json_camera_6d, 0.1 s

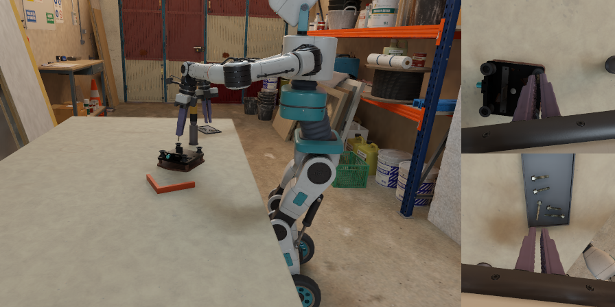R -118 -173 1798, 9 97 24, 93 -17 33, 10. L -211 -88 1414, -22 91 34, 17 -31 93, 8. Base. Camera 491, 4 -95 -32
{"right": {"position": [-0.118, -0.173, 1.798], "rotation": [-0.356, -0.197, 0.913, 0.930, -0.172, 0.326], "gripper": 0.010}, "left": {"position": [-0.211, -0.088, 1.414], "rotation": [-0.960, -0.264, 0.091, 0.174, -0.310, 0.935], "gripper": 0.008}, "base": [0.000, 0.000, 0.000]}

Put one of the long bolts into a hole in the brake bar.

{"right": {"position": [-0.124, -0.157, 1.815], "rotation": [-0.365, -0.196, 0.910, 0.926, -0.174, 0.334], "gripper": 0.010}, "left": {"position": [-0.212, -0.081, 1.416], "rotation": [-0.963, -0.254, 0.094, 0.174, -0.314, 0.933], "gripper": 0.000}, "base": [0.000, 0.000, 0.000]}
